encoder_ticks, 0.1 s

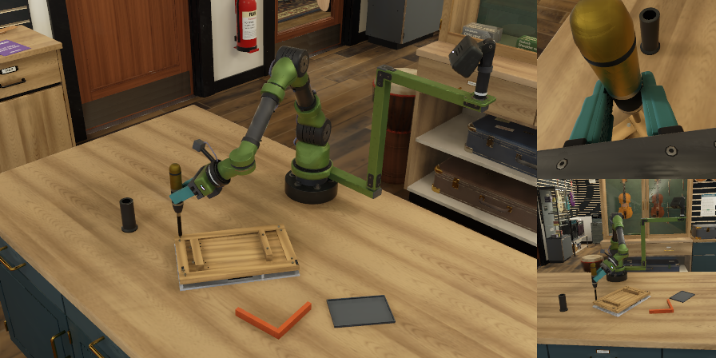R joints -18 26 -2 104 -87 68 -79, 488 -39 178, 41 -71 -57, -87 -50 0, 31. Camera 1329 1145 1051, -61 -61 -50, -71 70 0
1849,2344,2030,3235,1058,2826,1149,31

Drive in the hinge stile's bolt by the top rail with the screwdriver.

1848,2349,2029,3237,1055,2824,1157,0
